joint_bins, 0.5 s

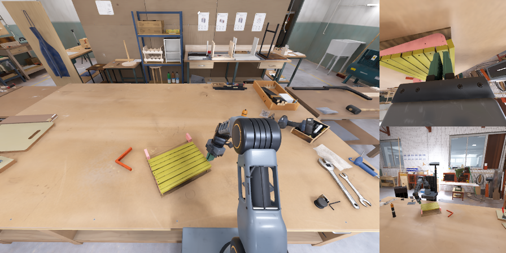R joints 0 40 96 20 56 -133, 514 53 859, -18 29 -94, -86 -50 1, 6. Torso joints 470. Base. Camera 25 167 1507, 76 1 -65, 1 -100 0

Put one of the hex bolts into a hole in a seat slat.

130 133 126 128 125 125 0 128 128 128 128
